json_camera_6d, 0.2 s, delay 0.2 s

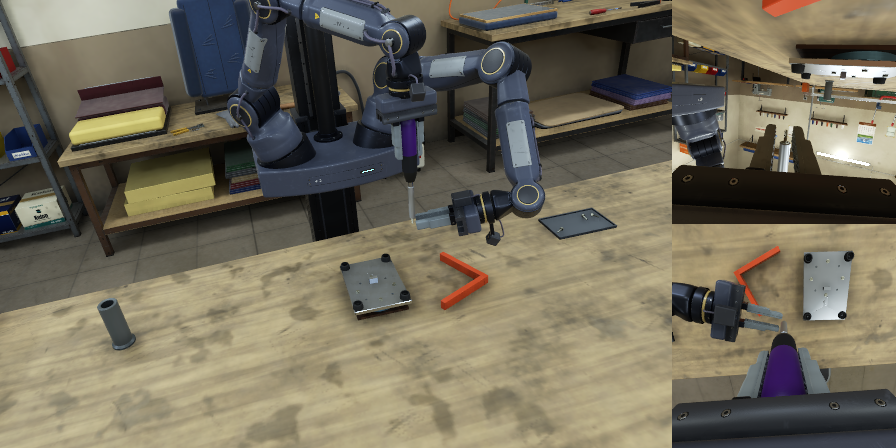R 149 -150 1022, 12 86 50, -97 22 -14, 32. L 189 -7 1104, -95 20 25, -12 52 -85, 18. Base. Camera 688, -12 -86 -50
{"right": {"position": [0.149, -0.150, 1.022], "rotation": [0.230, 0.462, -0.857, -0.965, 0.219, -0.141], "gripper": 0.032}, "left": {"position": [0.189, -0.007, 1.104], "rotation": [0.298, 0.833, 0.466, -0.115, 0.516, -0.849], "gripper": 0.018}, "base": [0.000, 0.000, 0.000]}

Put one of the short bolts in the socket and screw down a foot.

{"right": {"position": [0.104, -0.114, 0.988], "rotation": [0.229, 0.460, -0.858, -0.965, 0.221, -0.139], "gripper": 0.000}, "left": {"position": [0.165, 0.019, 1.089], "rotation": [0.373, 0.813, 0.447, -0.114, 0.518, -0.848], "gripper": 0.018}, "base": [0.000, 0.000, 0.000]}
